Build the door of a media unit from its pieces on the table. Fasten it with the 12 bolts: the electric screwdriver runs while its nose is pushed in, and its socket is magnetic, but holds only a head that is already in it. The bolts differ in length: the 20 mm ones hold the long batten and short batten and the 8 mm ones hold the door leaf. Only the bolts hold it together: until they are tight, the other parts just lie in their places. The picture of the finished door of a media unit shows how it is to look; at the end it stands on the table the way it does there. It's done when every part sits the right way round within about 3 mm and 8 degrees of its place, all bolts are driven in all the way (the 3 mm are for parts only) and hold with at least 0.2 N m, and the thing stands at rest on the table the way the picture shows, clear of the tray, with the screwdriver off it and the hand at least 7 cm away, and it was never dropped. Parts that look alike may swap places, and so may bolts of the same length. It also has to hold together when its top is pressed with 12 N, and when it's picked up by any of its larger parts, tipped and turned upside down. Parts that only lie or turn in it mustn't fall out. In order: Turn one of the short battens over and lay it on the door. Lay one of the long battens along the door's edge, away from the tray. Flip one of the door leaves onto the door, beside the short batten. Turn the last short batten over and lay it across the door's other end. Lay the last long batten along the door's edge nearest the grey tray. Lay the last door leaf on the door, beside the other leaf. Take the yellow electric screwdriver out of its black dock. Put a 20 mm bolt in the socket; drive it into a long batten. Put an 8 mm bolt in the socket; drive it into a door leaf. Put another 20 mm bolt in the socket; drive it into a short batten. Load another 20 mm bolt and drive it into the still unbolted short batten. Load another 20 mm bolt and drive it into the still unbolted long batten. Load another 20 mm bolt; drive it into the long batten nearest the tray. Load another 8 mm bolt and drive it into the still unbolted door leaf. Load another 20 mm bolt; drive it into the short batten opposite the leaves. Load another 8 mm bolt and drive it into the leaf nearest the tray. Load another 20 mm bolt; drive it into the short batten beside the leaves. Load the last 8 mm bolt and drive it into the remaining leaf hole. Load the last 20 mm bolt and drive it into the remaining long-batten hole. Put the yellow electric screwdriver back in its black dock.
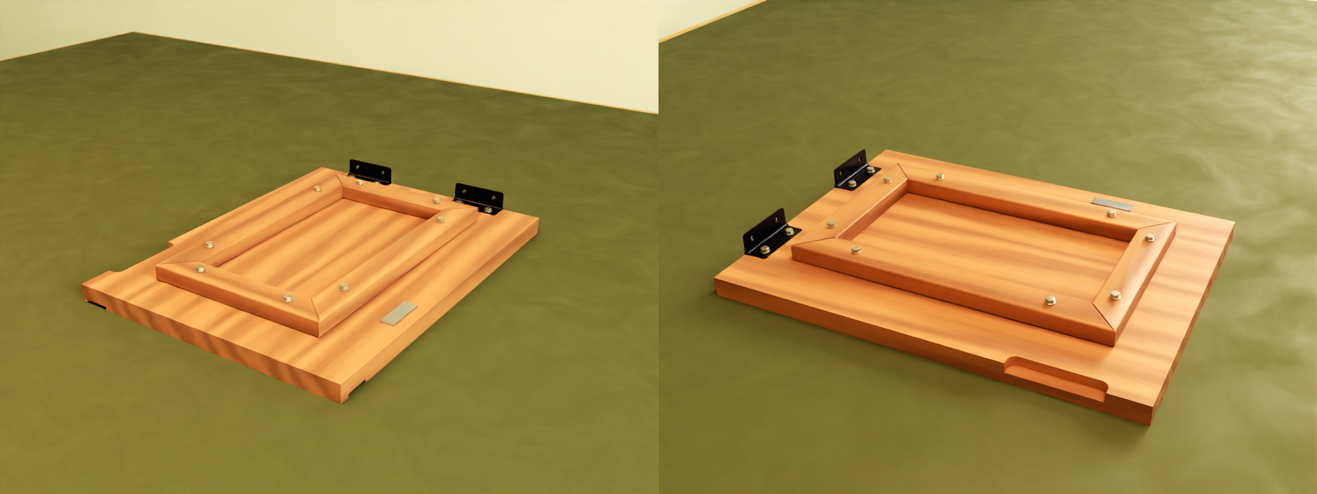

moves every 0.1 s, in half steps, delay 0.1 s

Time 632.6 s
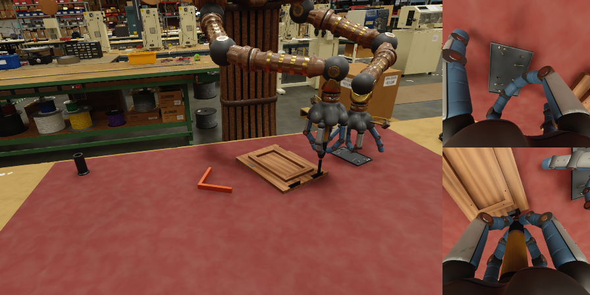C526 R590619472498600503581504442025t500478678i523497678m503522678r479502678e504537526 L634641505499600500494500400000t500507662i624500673m500493662r376500673e692547589

Lt500498499
hold
hold
Lm500503498
Lt500498498
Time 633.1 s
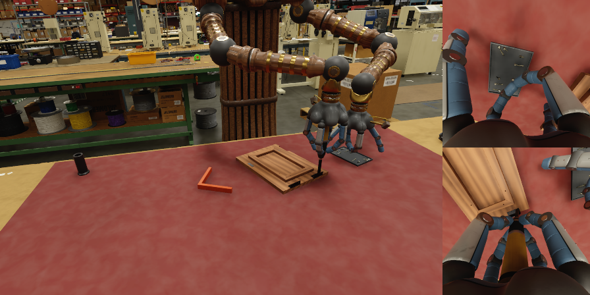C526 R590619472498600503581504442025t500478678i523497678m503522678r479502678e504537526 L634641505499600500494500400000t500507662i624500673m500493662r376500673e692547589

hold
hold
hold
hold
hold
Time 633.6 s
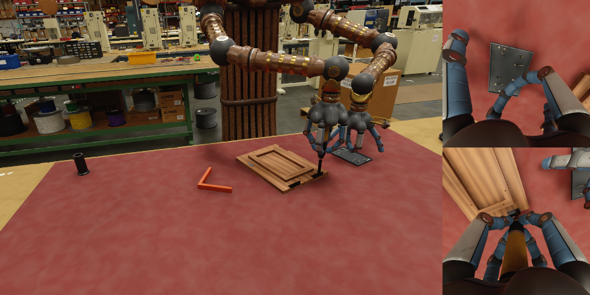C526 R590619472498600503581504442025t500478678i523497678m503522678r479502678e504537526 L634641505499600500494500400000t500507662i624500673m500493662r376500673e692547589

hold
hold
hold
hold
hold
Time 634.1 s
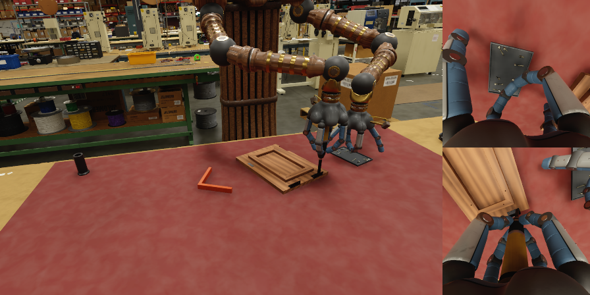C526 R590619472498600503581504442025t500477678i523497678m503522678r479502678e504537526 L634641505499600500494500400000t500507662i624500673m500493662r376500673e692547589

hold
hold
hold
hold
hold
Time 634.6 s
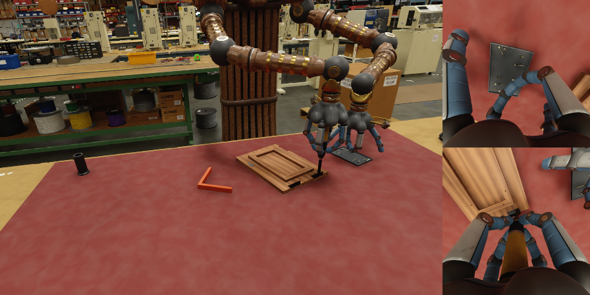C526 R590619472498600503581504442025t500478678i523497678m503522678r479502678e504537526 L634641505499600500494500400000t500507662i624500673m500493662r376500673e692547589

hold
hold
hold
hold
hold
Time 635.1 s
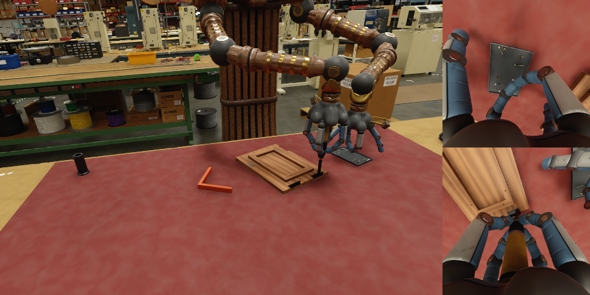C526 R590619472498600503581504442025t500478678i523497678m503522678r479502678e504537526 L634641505499600500494500400000t500507662i624500673m500493662r376500673e692547589

hold
hold
hold
hold
hold
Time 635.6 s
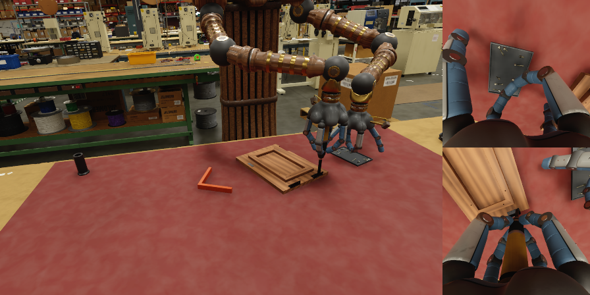C526 R590619472498600503581504442025t500477678i523497678m503522678r479502678e504537526 L634641505499600500494500400000t500507662i624500673m500493662r376500673e692547589

hold
hold
hold
hold
hold
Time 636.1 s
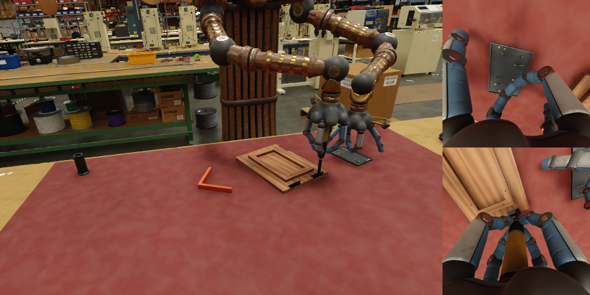C526 R590619473498600503581504442025t500477678i523497678m503522678r479502678e504537526 L634641505499600500494500400000t500507662i624500673m500493662r376500673e692547589

hold
hold
hold
hold
hold
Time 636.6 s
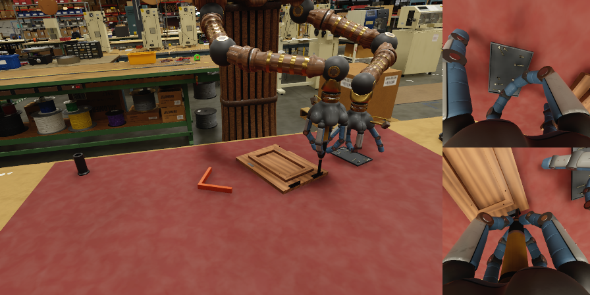C526 R590619472498600503581504442025t500478678i523497678m503522678r479502678e504537526 L634641505499600500494500400000t500507662i624500673m500493662r376500673e692547589

hold
hold
hold
hold
hold
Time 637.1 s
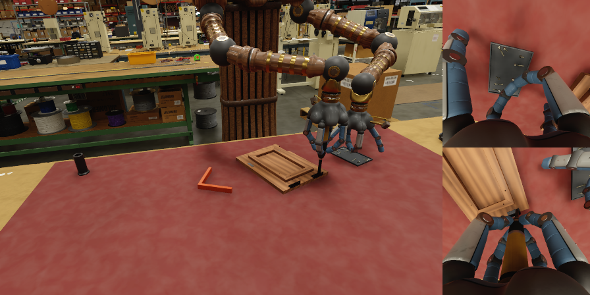C526 R590619472498600503581504442025t500477678i523497678m503522678r479502678e504537526 L634641505499600500494500400000t500507662i624500673m500493662r376500673e692547589

hold
hold
hold
hold
R497512504
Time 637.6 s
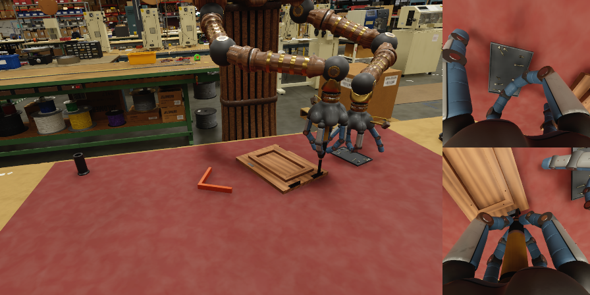C526 R590619472498600503581504442025t500477678i523497678m503522678r479502678e504537526 L634641505499600500494500400000t500507662i624500673m500493662r376500673e692547589

R497508504
R497504504
R497500504
R497498504
R497496504
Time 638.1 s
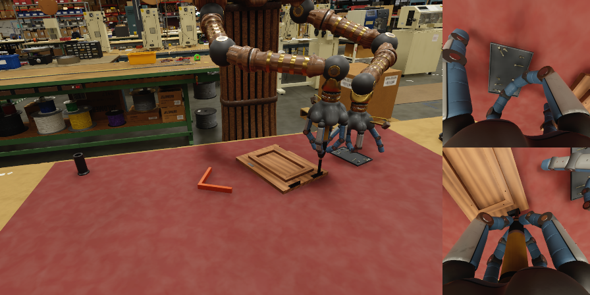C526 R590618473498600503581504442025t500477678i523497678m503522678r479502678e503536526 L634641505499600501494500400000t500507662i624500673m500493662r376500673e692547589

R496496502
R498496502
hold
hold
hold
hold
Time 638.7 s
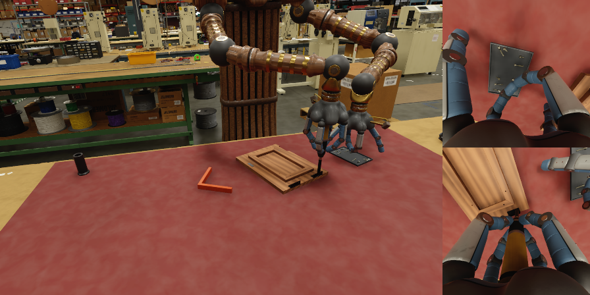C526 R590618473497600503581504442025t500477678i523497678m503522678r479502679e503536526 L634641505499600501494500400000t500507662i624500673m500493662r376500673e692547589

hold
hold
hold
hold
hold
R496496502
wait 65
R498498502m498463474
R498500502
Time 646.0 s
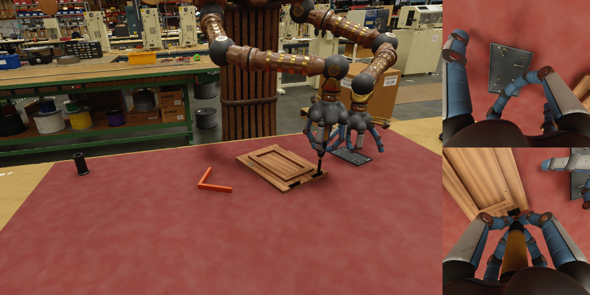C526 R590618473498600503581504442025t500477678i523497678m503522678r479502679e503536525 L634641505499600501494500400000t500507662i624500673m500493662r376500673e692547589

hold
R498502502
R496504502
R496506502
R496506500
R498506500r538498473
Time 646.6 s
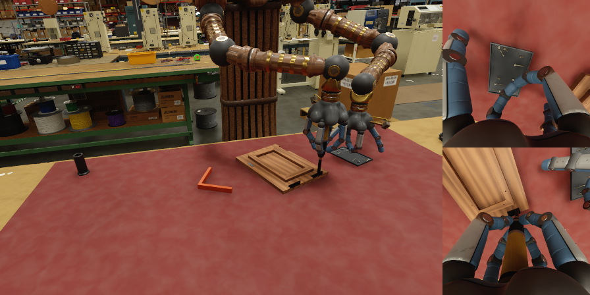C526 R590618473498600503581504442025t500477678i523497678m503522678r479502678e503537526 L634641505499600500494500400000t500507662i624500673m500493662r376500673e692547589

R496506502
R496508502m497464474
hold
R496508502
R496508502
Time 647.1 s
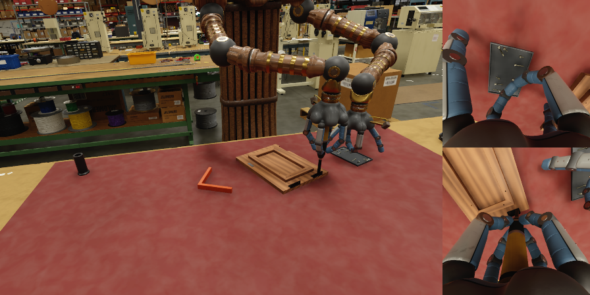C526 R590619473497600504581504442025t500477678i523497678m503522678r479502678e504537526 L634641505499600500494500400000t500507662i624500673m500493662r376500673e692547589

R496510502
hold
R494510501
R494512501
hold
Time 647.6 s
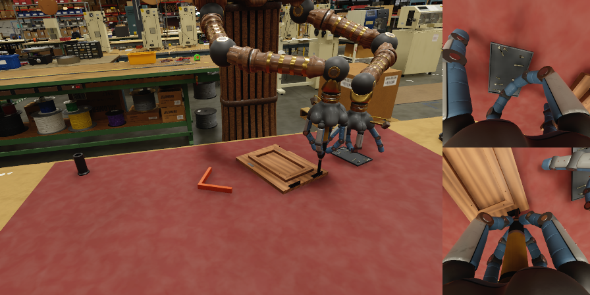C526 R590619473497600504581504442025t500477678i524497678m503522678r479502678e504537526 L634641505499600500494500400000t500507662i624500673m500493662r376500673e692547589

R496514502i462503474
hold
hold
hold
hold
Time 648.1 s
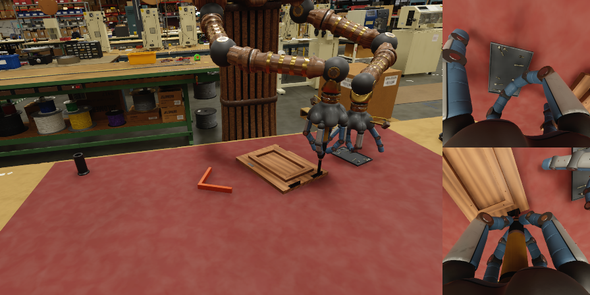C526 R590619473498600504581504442025t500477678i523497678m503522678r479502678e504537526 L634641505499600500494500400000t500507662i624500673m500493662r376500673e692547589

hold
hold
hold
hold
hold
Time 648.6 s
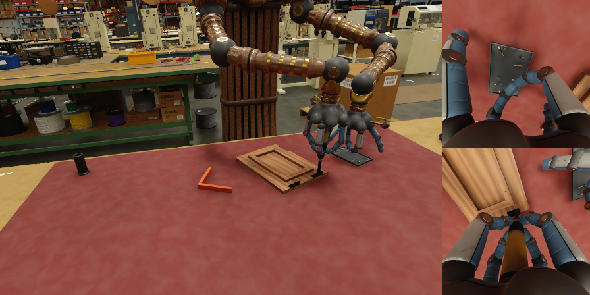C526 R590620473497600504581504442025t500477678i523497678m503522678r479502678e504537526 L634641505499600500494500400000t500507662i624500673m500493662r376500673e692547589

hold
hold
hold
hold
hold
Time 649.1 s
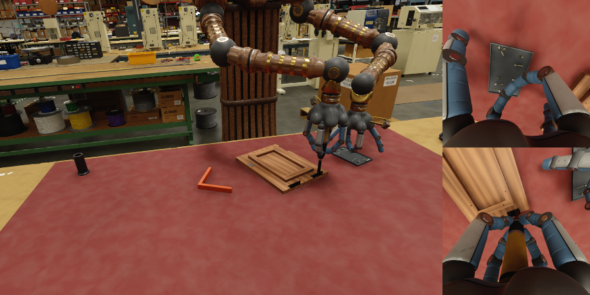C526 R590620473497600504581504442025t500477678i523497678m503522678r479502678e504537526 L634641505499600500494500400000t500507662i624500673m500493662r376500673e692547589

hold
hold
hold
Rm496464474r538496473
Ri462506474m493464475r536495474
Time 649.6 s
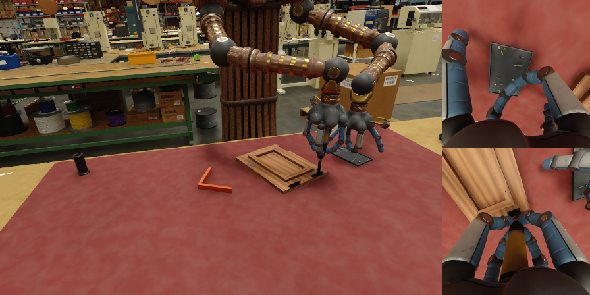C526 R590620472497600503582504442025t500478678i524496678m505522678r480504678e504537526 L634641505499600500494500400000t500507662i624500673m500493662r376500673e692547589

Ri462505474
Rr537495473
hold
hold
Ri462505474
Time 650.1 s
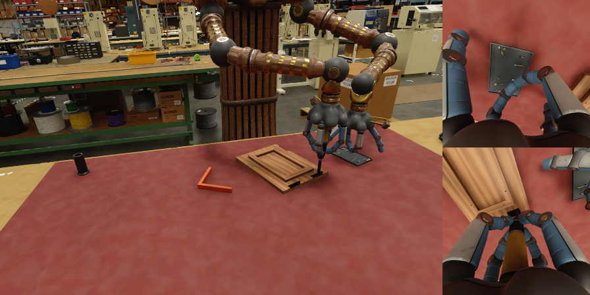C526 R590620472497600503581504442025t500477678i524496678m504522678r480503678e504537526 L634641505499600500494500400000t500507662i624500673m500493662r376500673e692547589

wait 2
Rm494464474
Ri462506474r537495473
hold
Rm493464474r537494473
hold
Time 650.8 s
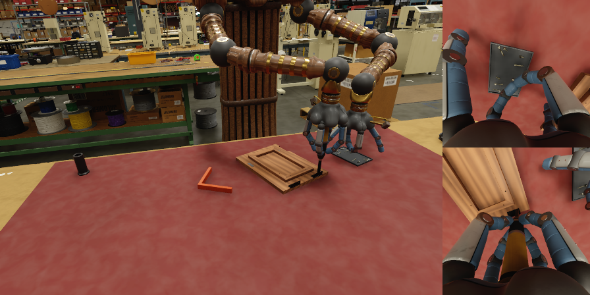C526 R590620473497600504581504442025t500477678i524497678m504522678r480503678e504537526 L634641505499600500494500400000t500507662i624500673m500493662r376500673e692547589

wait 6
Rt501527483
Rt501527483
Rt501527483
Rt501527483
Rt501527483
Rt501527483
Rt501527483i462506473
Rt501527483r537494473
Rt501527483
Rt501527483
Rt501527483
Rt501527483
Rt501527483
Rt501527483m493464474
Rt501527483i462507473
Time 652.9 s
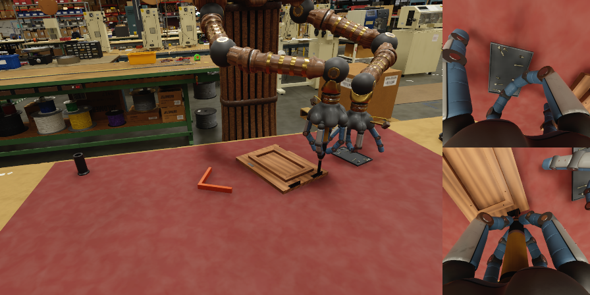C526 R590620473498600504581504442025t500477678i524497678m503522678r480502678e504537526 L634641505499600500494500400000t500507662i624500673m500493662r376500673e692547589

Rt501527483
Rt501527483
Rt501527483r537494473
Rt501527483
Rt501527483
Rt501527483
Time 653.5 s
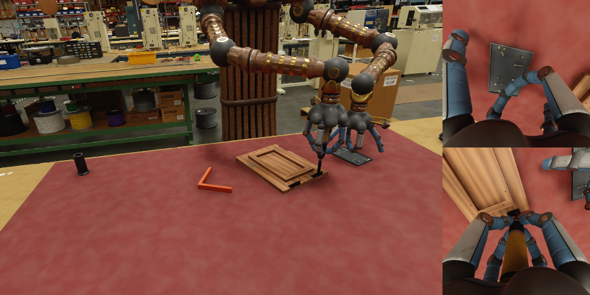C526 R590620473498600504581504442025t500477678i524497678m503522678r479502678e504537526 L634641505499600500494500400000t500507662i624500673m500493662r376500673e692547589

Rt501527483
Rt501527483
Rt501527483
Rt501527483
Rt501527483
Rt501527483
Rt501527483
Rt501527483
Rt501527483
Rt501527483
Rt501527483
Rt501527483
Rt501527483
Rt501527483
Rt501527483
Rt501527483
Rt501527483
Rt501527483
Rt501527483
Rt501527483
Rt501527483
Rt501527483i462506473
Rt501527483
Rt501527483
Rt501527483
Rt501527483
Rt501527483
Rt501527483
Rt501527483
Rt501527483
Rt501527483
Rt501527483
Rt501527483
Rt501527483
Rt501527483
Rt501527483
Rt501527483
Rt501527483
Rt501527483
Rt501527483
Rt501527483
Rt501527483
Rt501527483
Rt501527483
Rt501527483
Rt501527483
Rt501527483
Rt501527483
Rt501527483
Rt501527483
Rt501527483
Rt501527483
Rt501527483
Rt501527483
Rt501523487i467506479m493469480r532494479
Rt501517491i475506486m493477487r524493486
Rt501512494i482506490m493484491r517493491
Rt501509496i486506493m493488494r513494494
Rt501508497i489505495m495490496r511495495
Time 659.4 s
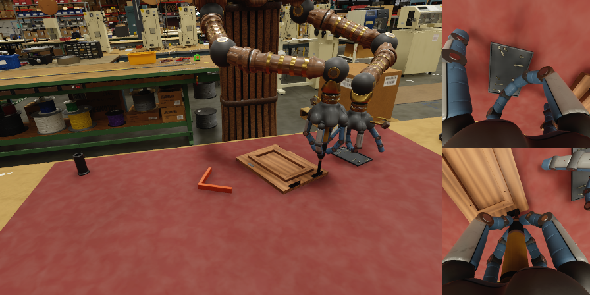C526 R590620473498600504581504442026t500477679i524498678m501522678r478501679e504537526 L634641505499600500494500400000t500507662i624500673m500493662r376500673e692547589

Rt501506497i491504496m496492496r509495496
Rt501506497i493504496m496493497r508496496
Rt501505497i494503497m497494497r507497497
Rt501504498m497495498r506498497
Ri495502498m498496498r505498498
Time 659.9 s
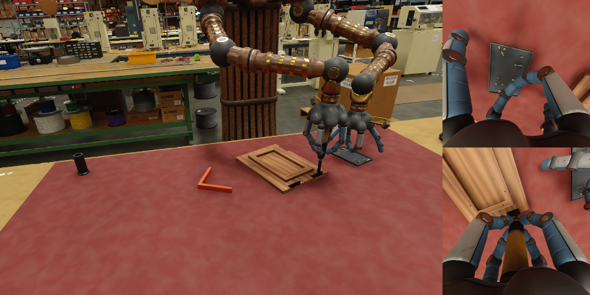C526 R590620473498600504581504442028t500476679i524499679m501523678r478501679e504537526 L634641505499600500494500400000t500507662i624500673m500493662r376500673e692547589

Rt500505498i494502498m498495498r507498497
Rt500513493i483502491m498484491r518499490
Rt500522488i470501482m499471482r531499481
Rt500528482i462501473m499462473r539499472
Rm499463474
Rr538499473
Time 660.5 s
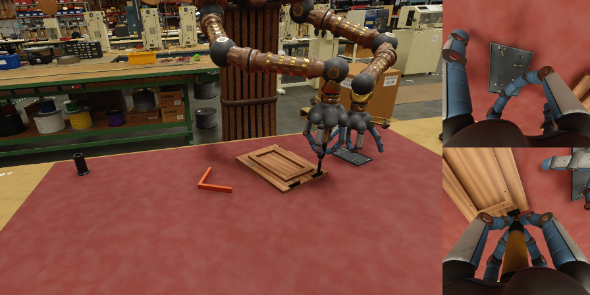C526 R590620473498600504581504442025t500477679i524499678m501522678r479501678e504537526 L634641505499600500494500400000t500507662i624500673m500493662r376500673e692547589

hold
Rt500527483
hold
Ri462501474
Ri462500474
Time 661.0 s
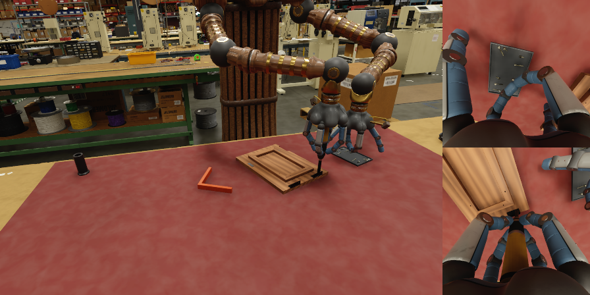C526 R590620473498600504581504442025t500478678i523499678m502522678r479501678e504537526 L634641505499600500494500400000t500507662i624500673m500493662r376500673e692547589

hold
hold
Rm499463474r538500473
R492506503500500498500
R480500504499500488500e460508499
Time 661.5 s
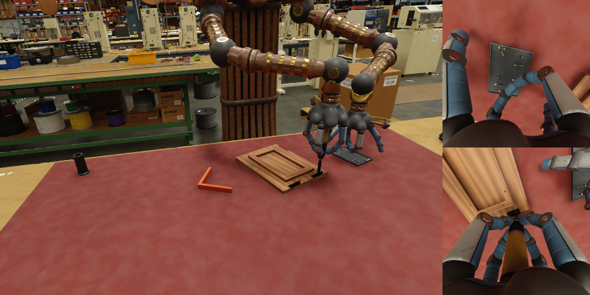C526 R590620473498600504581504442025t500478678i523498678m502522678r479502678e504537526 L634641505499600500494500400000t500507662i624500673m500493662r376500673e692547589

R470496506497502478500
R462498505499500472500
R460502505498500470500i462500474m499463474
R460506505498500468500
R462508505498500468500i462499474e413550529
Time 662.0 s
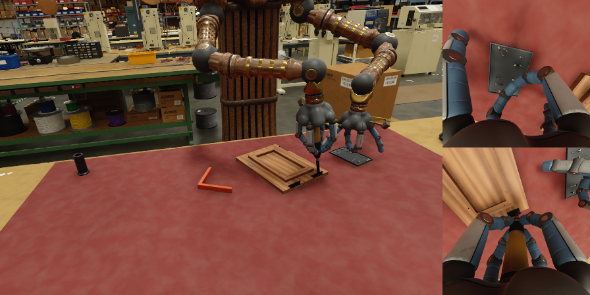C526 R584619473520598501580484442025t500478678i523498678m502522678r479502678e478546529 L634641505499600500494500400000t500507662i624500673m500493662r376500673e692547589

R466508504499500472500
R472504503499500478500
R482498502499500488500m499463474
R494488501499500494500
R508474501r538500473 Lm501503498
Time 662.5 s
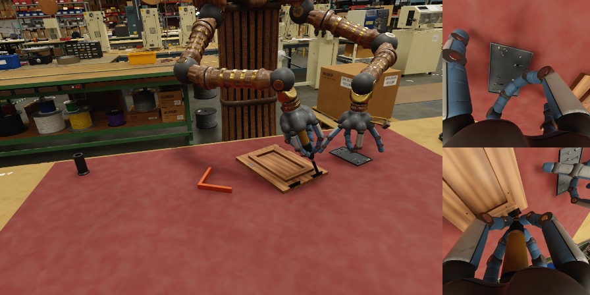C526 R578621474539592500575468442025t500478678i523498678m502522678r479502678e465554535 L634641505499600500494500400000t500507662i624500673m500493662r376500673e692547589

R514472502
R510482503
hold
Lt500498499
Rm500463474 Lm500503498
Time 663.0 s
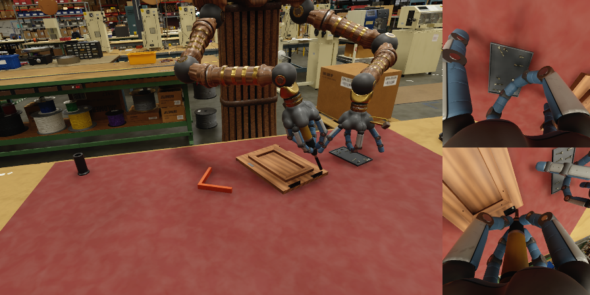C526 R580617474540592500575468442025t500478678i523498678m502522678r479502678e466553534 L634641505499600501494500400000t500507662i624500673m500493662r376500673e692547589

hold
hold
hold
hold
hold
hold
hold
hold
Ri462499473
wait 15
Rr537501474
R498494502
R497486504
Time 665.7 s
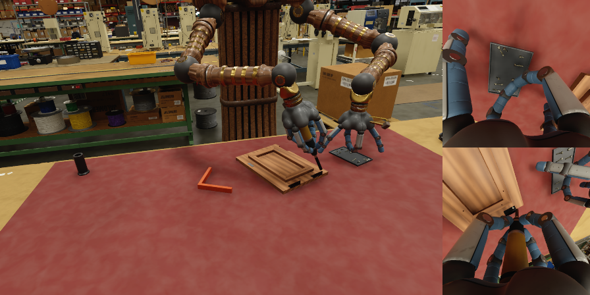C526 R580617473540592500575468442025t500478678i524498678m503522678r479502678e466553534 L634641505499600501494500400000t500507662i624500673m500493662r376500673e692547589

R493478509r537500474
R486470520500502498500e480492502
R480464533501504494500
R470462550503504490500
R459466563503506488500e434524536
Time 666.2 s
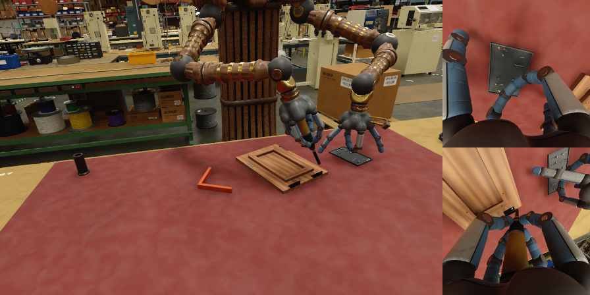C526 R578611477542591499573466441025t500478678i524498678m503522678r479503678e461552535 L634641505499600501494500400000t500507662i624500673m500493662r376500673e692547589

R455470576503508488500
R452472584504506485500
R448474587504506483500e426542567
R448474585506506483500
R450474587506506485500
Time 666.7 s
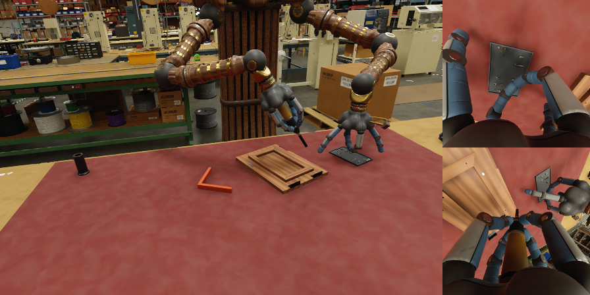C526 R566603497553585497564458436025t500478678i524498678m503522678r479503678e439562550 L634641505499600500494500400000t500507662i624500673m500493662r376500673e692547589

R452474586506506485500e441538580
R452474586506506485500
R452474586506506485500
R452476586506506485500e453534592
R456476582506504485500
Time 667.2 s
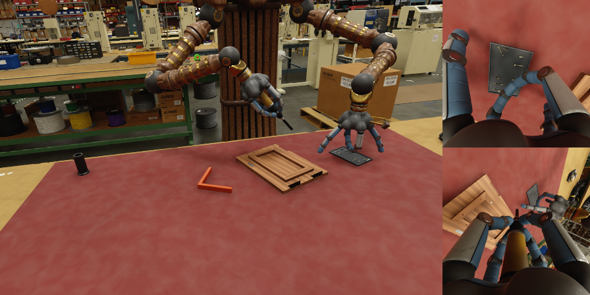C526 R552595522566575496551451429025t500478678i524497678m503522678r479503678e420575580 L633641505499600500494500400000t500507662i624500673m500493662r376500673e692547589

R462478571507504487500
R471482560507502491500
R479488543505500493500
R487492528503500496500
hold
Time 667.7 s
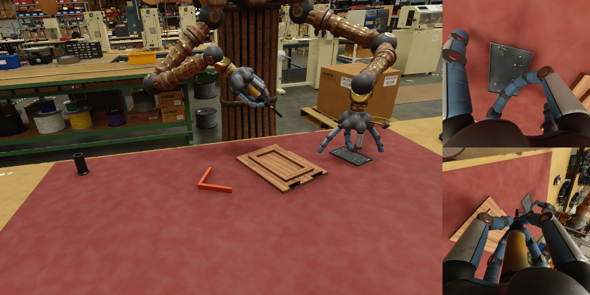C526 R544591537573569496544449426025t500478678i524497678m503522678r480503678e414580597 L633641505499600500494500400000t500507662i624500673m500493662r376500673e692547589

hold
R500498502
Rr537499474
hold
hold
L500494502
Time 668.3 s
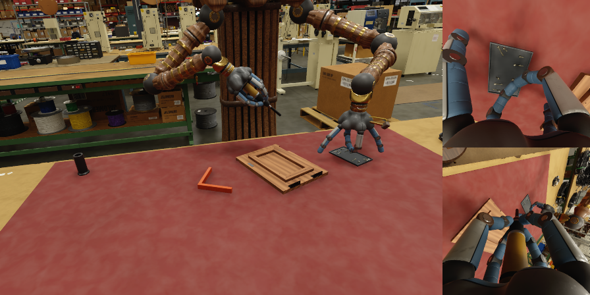C526 R543591539573568497544450425025t500478678i524497678m503522678r479503678e414580599 L633641505499600501494501400000t500507662i624500673m500493662r376500673e692547589

L498486502
Ri462500473 L496472502500498500500
L495460505502492502500
L493450507505482505500e503482496
L489442509507468509500
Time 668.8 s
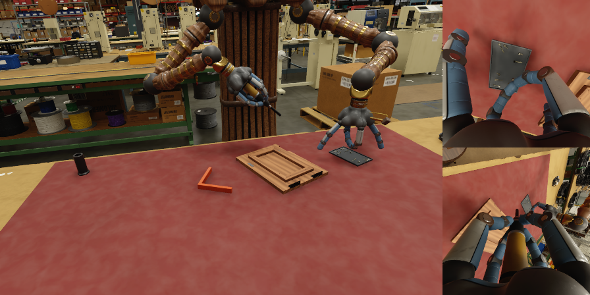C526 R543591539573568497544450425025t500478678i524497678m503522678r479503678e414580598 L633635505499600501497501400000t500507662i624500673m500493662r376500673e693545589

Rm498463474 L486444514509456511500
L480454521514444514500
L477466525518438516500
L475480525520436516500m499504497e497522510
L475492523522436513500
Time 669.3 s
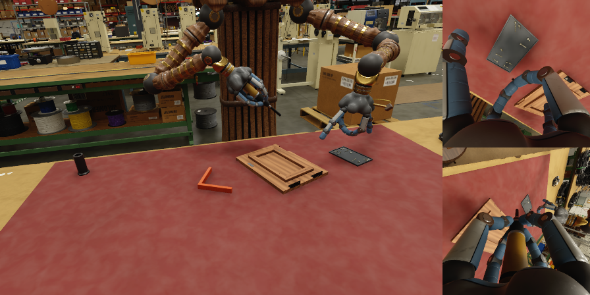C526 R543591539573568497544450425025t500478678i523497678m503522678r479503678e414580599 L628622510486599508539513409000t500507662i624500673m500493662r376500673e695546592

L475496523526436513500
L473498525528436513500
L475500525529438511500e494532515
L475500525531440510500
L477500525533440510500
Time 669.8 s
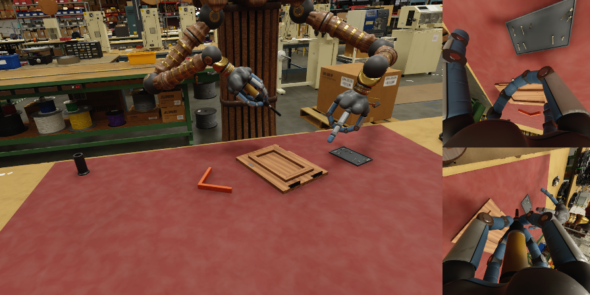C526 R543591539573568497544450425025t500478678i523497678m503522678r479503678e414580599 L620621516467593516581537453000t500507662i624500673m500493662r376500673e694554596

L477500523535440508500e492526513
L477500523537442508500
L475500523541444507500t500498498
L475500525543446507500e491526509
L475498523545448505500
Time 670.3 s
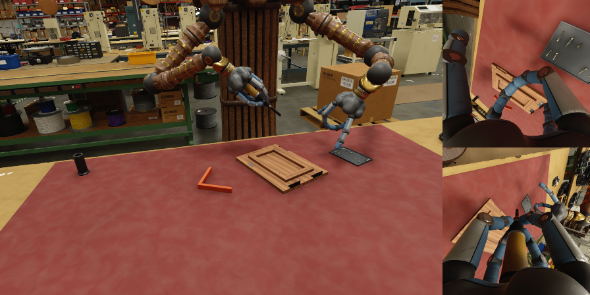C526 R543591539573568497544450425025t500478678i523497678m503522678r479503678e414580599 L612621522449583523586548518000t500507662i624500673m500493662r376500673e692563601

L475496523547450504500
L473494523549452502500
L473494525551452502500e493516511
Rr537498474 L475494525553454502500
L479492525553456502500
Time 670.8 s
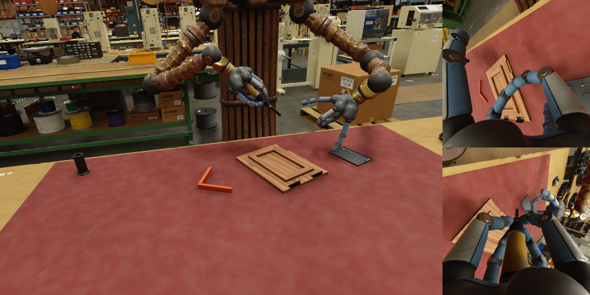C526 R543591539573568497544450425025t500478678i523497678m503522678r479503678e414580598 L605620529434569529562528573000t500507662i624500673m500493662r376500673e690568605

L479492523548462500500
L480492521544468501500e495512509
L484494514534476502500
L489496509522484501500
L495496509512492501500
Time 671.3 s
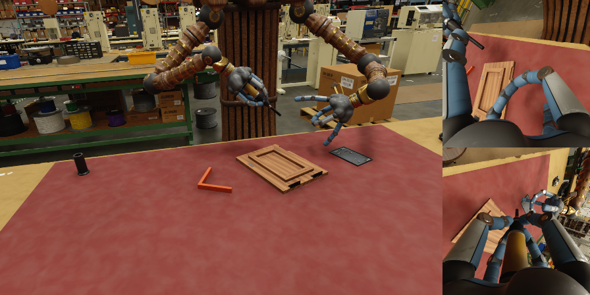C526 R543591539573568497544450425025t500478678i523497678m503522678r479502678e414580599 L599618534423556532533491594000t500507662i624500673m500493662r376500673e689572609

hold
hold
L500498502500500500500
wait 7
Lm500503498
hold
hold
hold
hold
hold
hold
R500496502i462501473 L498500502498498500500
R506496501 L498500502496496500500
